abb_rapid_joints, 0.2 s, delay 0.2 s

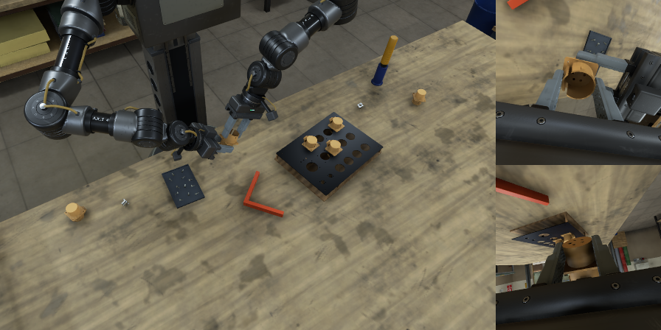R joints 63 44 -80 106 -44 7 54, 480 -96 152, 0 77 -64, -100 0 0, 38. L joints 92 10 -105 100 -45 -1 -1, 480 -70 187, 0 -51 -86, 0 -86 50, 42. Torso joints 767. Base. Camera 1138 -460 1047, -49 34 -80, 54 84 3
T_ROB_R: MoveAbsJ [62.6,43.8,-79.7,106.1,-44.1,7.4,54.3], vmax, fine, tool0;
T_ROB_R: g_MoveTo 38.0;
T_ROB_L: MoveAbsJ [91.7,10.2,-105.5,99.9,-44.5,-0.5,-1.2], vmax, fine, tool0;
T_ROB_L: g_MoveTo 42.5;
Set_torso [767.5];
Set_base [0.0,0.0,0.0];

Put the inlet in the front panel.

T_ROB_R: MoveAbsJ [62.5,43.8,-79.7,106.0,-44.1,7.4,54.3], vmax, fine, tool0;
T_ROB_R: g_MoveTo 53.0;
T_ROB_L: MoveAbsJ [91.8,10.0,-105.6,99.9,-44.7,-0.8,-1.0], vmax, fine, tool0;
T_ROB_L: g_MoveTo 32.7;
